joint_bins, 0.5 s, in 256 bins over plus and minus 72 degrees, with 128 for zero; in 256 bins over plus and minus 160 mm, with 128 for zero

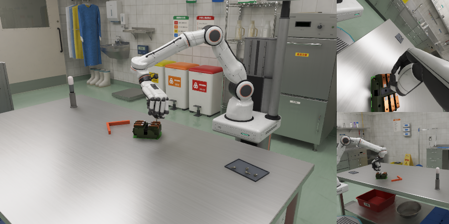R joints 37 27 89 -114 -101 73, 543 -214 91, 14 1 -99, 5 100 2, 0, tips 24 54 155, 26 78 157, 9 61 101, -14 58 90, -30 56 81. Torso joints 367. Base. Camera 1534 720 598, -72 -62 -33, -65 76 -1

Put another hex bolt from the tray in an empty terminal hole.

121 142 107 129 94 118 0 128 128 128 128 128 128 128 128 128 128 128 128 128 128 128 128 128 128 128
